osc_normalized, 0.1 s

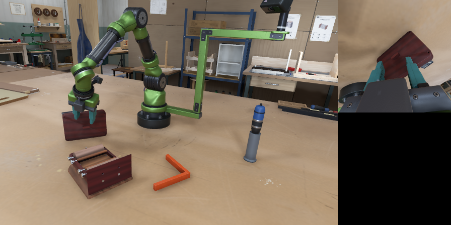R 338 -119 115, -30 -36 -89, 36 -90 24, 51. Camera 928 512 450, -85 -39 -35, -44 90 5

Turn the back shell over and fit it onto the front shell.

[0.018, 0.019, -0.021, 0.002, 0.127, 0.143, -0.14]
